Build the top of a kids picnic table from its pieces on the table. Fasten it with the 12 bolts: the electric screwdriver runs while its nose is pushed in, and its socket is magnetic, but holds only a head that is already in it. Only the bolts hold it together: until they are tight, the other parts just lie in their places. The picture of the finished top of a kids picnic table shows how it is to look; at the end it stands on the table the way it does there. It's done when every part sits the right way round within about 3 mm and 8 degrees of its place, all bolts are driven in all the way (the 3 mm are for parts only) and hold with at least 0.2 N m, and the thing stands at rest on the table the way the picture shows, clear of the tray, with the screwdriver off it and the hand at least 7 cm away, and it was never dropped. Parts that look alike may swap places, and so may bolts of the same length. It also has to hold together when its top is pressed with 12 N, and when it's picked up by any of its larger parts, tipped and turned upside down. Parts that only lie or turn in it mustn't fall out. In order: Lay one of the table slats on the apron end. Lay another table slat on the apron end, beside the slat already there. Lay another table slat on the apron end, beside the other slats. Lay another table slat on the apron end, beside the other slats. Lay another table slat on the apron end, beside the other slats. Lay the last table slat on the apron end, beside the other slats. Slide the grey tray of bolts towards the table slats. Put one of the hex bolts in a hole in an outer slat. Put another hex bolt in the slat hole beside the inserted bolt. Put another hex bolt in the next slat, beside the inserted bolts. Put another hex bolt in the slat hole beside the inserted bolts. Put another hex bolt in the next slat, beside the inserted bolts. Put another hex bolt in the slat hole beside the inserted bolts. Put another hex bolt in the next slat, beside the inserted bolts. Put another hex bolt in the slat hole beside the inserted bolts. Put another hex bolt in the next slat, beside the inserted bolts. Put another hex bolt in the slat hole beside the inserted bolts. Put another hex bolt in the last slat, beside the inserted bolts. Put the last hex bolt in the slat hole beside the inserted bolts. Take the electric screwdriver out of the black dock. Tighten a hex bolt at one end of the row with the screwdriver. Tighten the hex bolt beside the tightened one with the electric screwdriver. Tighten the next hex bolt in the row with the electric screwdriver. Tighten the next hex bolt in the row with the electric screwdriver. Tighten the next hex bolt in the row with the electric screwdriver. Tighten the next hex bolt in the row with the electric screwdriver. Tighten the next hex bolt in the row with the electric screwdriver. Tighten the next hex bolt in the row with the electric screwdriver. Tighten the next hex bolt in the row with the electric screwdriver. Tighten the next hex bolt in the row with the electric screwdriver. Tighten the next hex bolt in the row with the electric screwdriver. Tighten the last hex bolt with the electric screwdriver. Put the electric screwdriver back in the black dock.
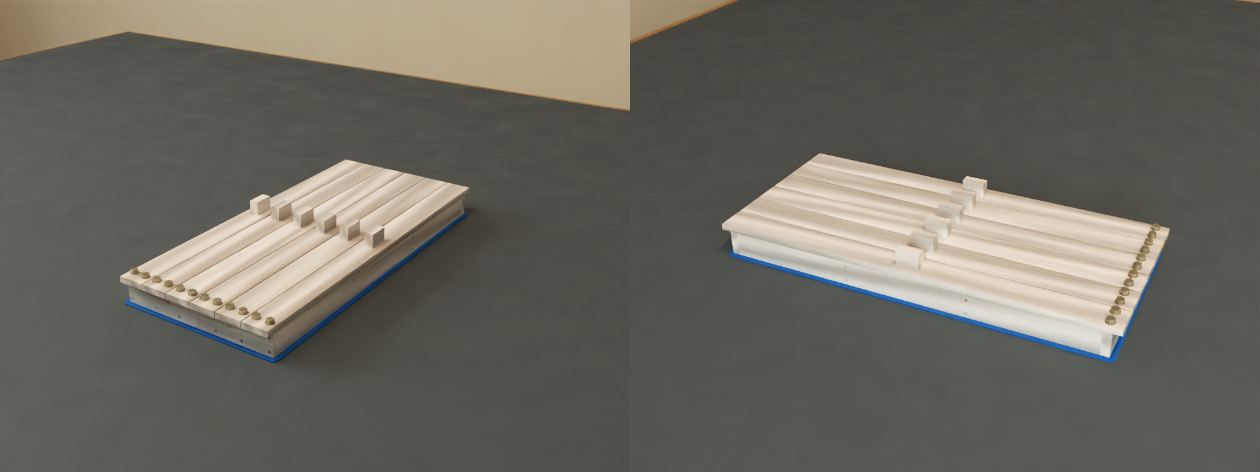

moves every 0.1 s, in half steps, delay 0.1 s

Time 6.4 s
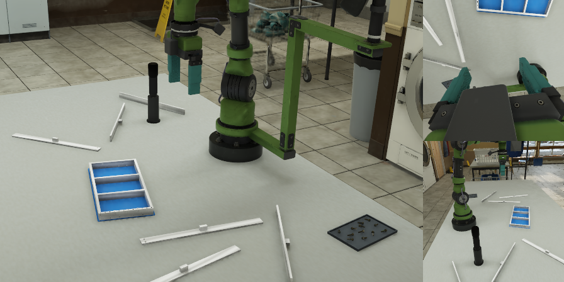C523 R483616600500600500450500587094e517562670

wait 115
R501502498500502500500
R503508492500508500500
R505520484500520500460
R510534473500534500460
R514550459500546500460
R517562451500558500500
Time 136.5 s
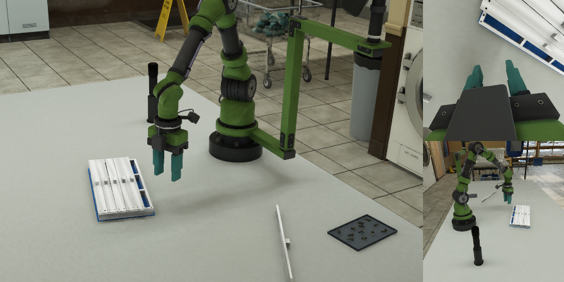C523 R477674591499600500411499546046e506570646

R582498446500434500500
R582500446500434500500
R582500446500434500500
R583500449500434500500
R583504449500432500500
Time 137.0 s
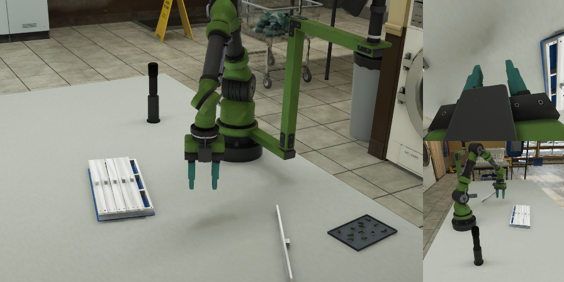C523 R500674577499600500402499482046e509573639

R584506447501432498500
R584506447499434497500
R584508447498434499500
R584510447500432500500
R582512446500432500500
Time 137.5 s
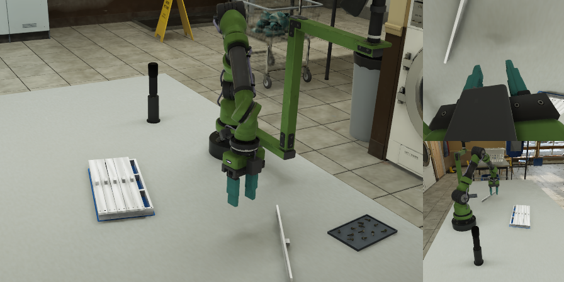C523 R524676562500600501433500426046e513581627

R582512446498434499500
R580514449498436499500
R572512454498442499500e521548456
R560510462498452499500e510548462
R541506474500466500500
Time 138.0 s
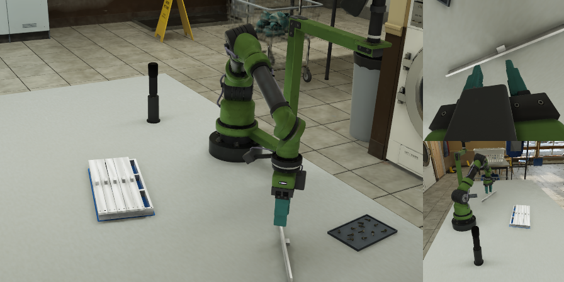C523 R546679548500600500487500401046e519594614

R524504485500480500500e502522485
R512502493498492499500
hold
hold
hold
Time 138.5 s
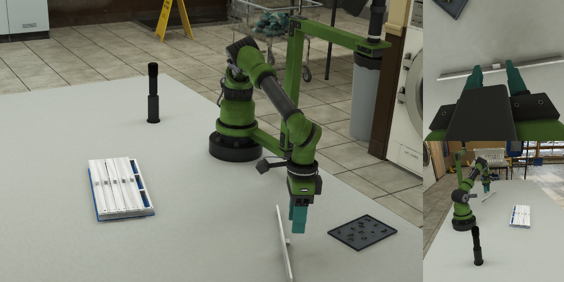C523 R550680546500600500500500400046e519597612

hold
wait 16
R498506499
R498514496
R498528496
R498538496
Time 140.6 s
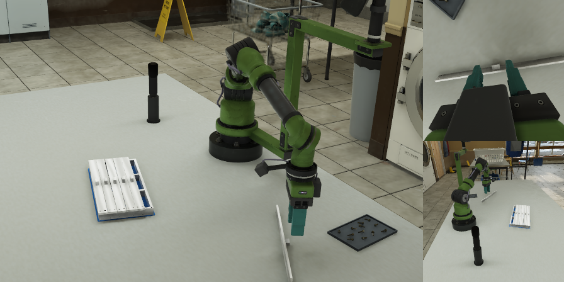C523 R550683545500600500500500400046e519599611

R495538497
R492530497
R487518499
R480508501
R476502501
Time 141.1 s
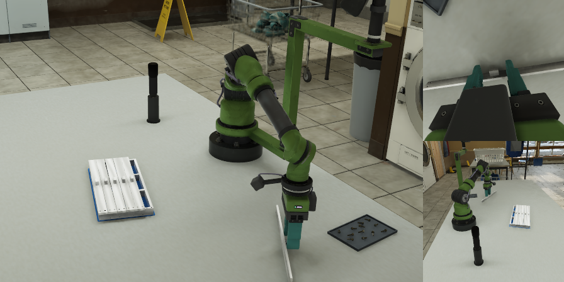C523 R547690544500600500500500400046e518602610

R476500501
R477500502
R477498499
R481498500
R488498500
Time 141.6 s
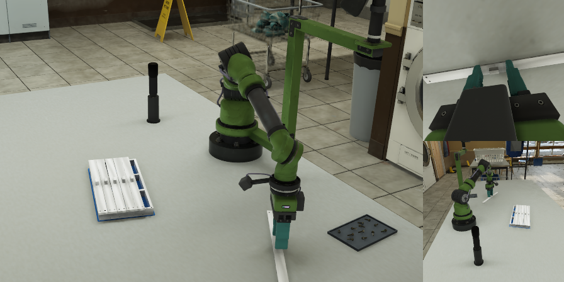C523 R541690545500600500500500400046e515601610

R493500500
R497500501
hold
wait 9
R500502500
R500504500
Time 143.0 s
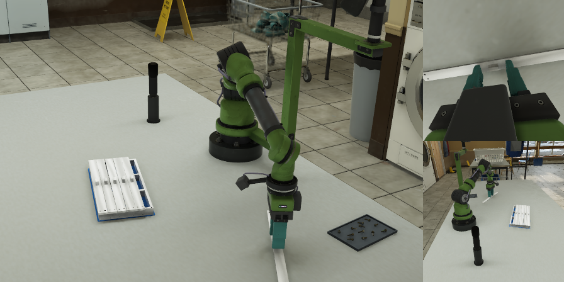C523 R540690545500600500500500400046e514601611

R500506500
R502506501
R502504501
hold
R500502500
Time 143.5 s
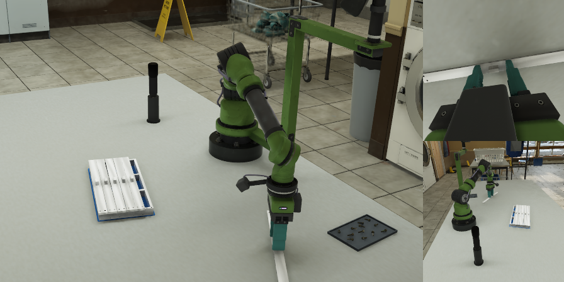C523 R540691545500600500500500400046e514601610

R500502500500500500460
R500500500500500500460
R500500500500500500460
hold
R500500500500500500469
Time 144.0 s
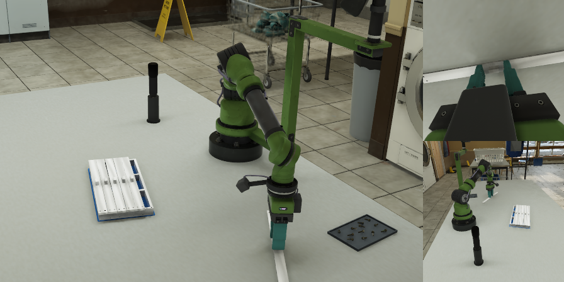C523 R540691545500600500500500400023e514601610

hold
hold
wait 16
R500494500
R499486502
R498474506500502500500
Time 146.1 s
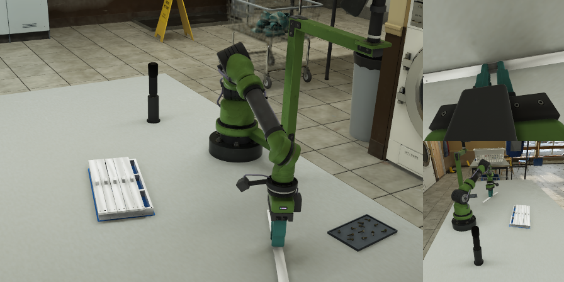C523 R540690545500600500500500400017e514600611

R498460511
R489452517500510500500
R477452525502520501500
R463460536502534501500
R450470544500550500500
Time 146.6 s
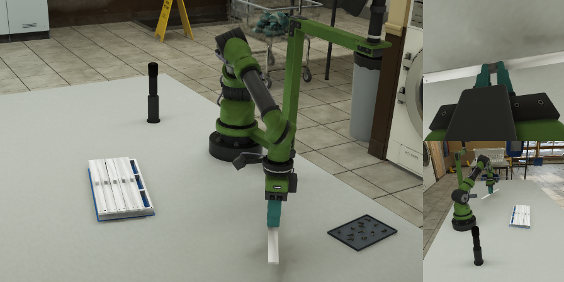C523 R536679550500600500488500401017e512593616

R438478548500558500500
R434484551501562498500
R433486552501566498500
R432488551502566501500
R432492551502566501500
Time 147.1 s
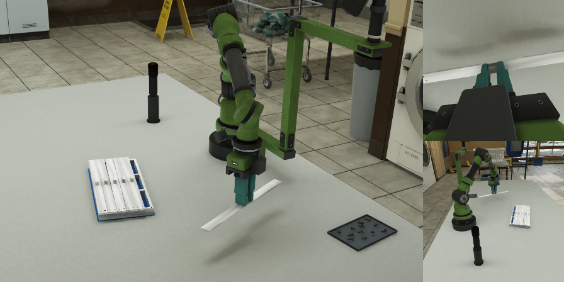C523 R519674563500600500435500424017e506580630

R434492551500566500500
R433492550500564500500
R432494551500564500500
R432496551500564500500
R432498551500566500500
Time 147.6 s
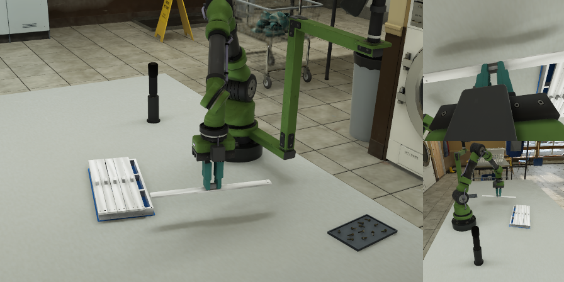C523 R498672579500600499401500484017e505571644

R432500551501566498500
R433500550500564500500
R433500550502564501500
R432502551502564501500
R432504554500566500500
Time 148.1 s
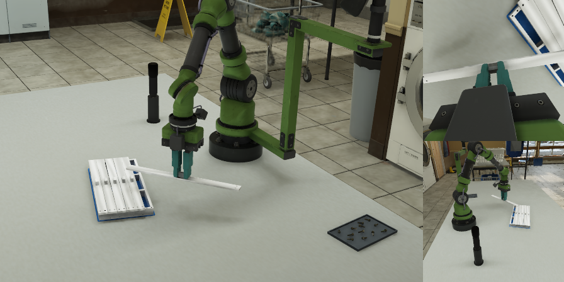C523 R481672591500600499408500540017e504569650

R433506552500566500500
R433508552500564500500
R433508552500564500500
R437510547502558501500
R445516541502550501500
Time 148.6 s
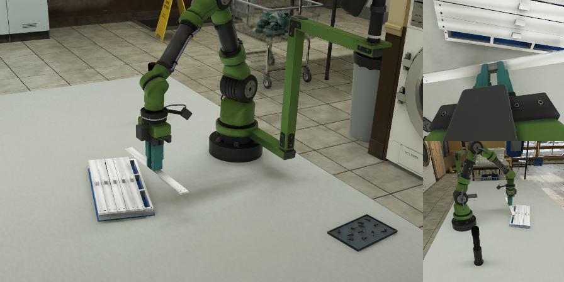C523 R462674606500600499450500586017e501568654

R460522529499538502500
R475526517499524502500
R486530510500512500500
R495530504
R499524502
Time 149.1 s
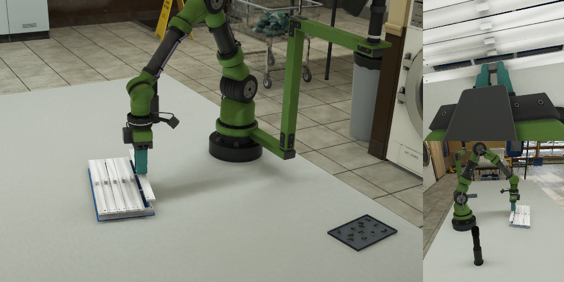C523 R454682612499600500474500597017e495571651

R502514501
R502508501
R501504498
hold
hold
